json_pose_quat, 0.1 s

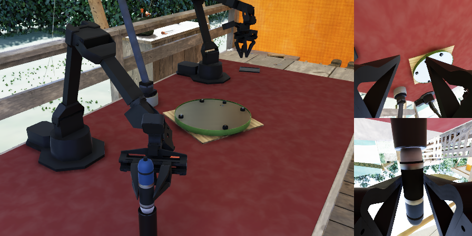R 521 -656 157, 46 -88 -14, 89 46 0, 31. L 296 336 190, 12 -33 -94, 76 -58 30, 44. Camera 879 -1085 589, -50 75 -43, 83 55 0
{"right": {"position": [0.521, -0.656, 0.157], "rotation": [0.561, 0.391, 0.646, -0.340], "gripper": 0.031}, "left": {"position": [0.296, 0.336, 0.190], "rotation": [0.178, 0.889, 0.422, -0.018], "gripper": 0.044}}

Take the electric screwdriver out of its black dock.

{"right": {"position": [0.521, -0.657, 0.157], "gripper": 0.027}, "left": {"position": [0.296, 0.335, 0.190], "rotation": [0.178, 0.889, 0.422, -0.017]}}
